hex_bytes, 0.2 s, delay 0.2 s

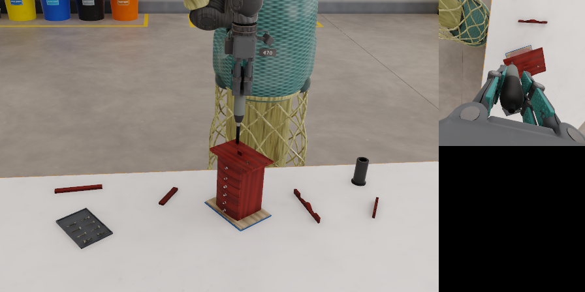R 72 481 1208, 0 100 0, 7 0 -100, 30. Base. Camera 854, 1 49 87, 100 -3 0

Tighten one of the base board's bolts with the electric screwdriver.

802803817800800800D16800800800
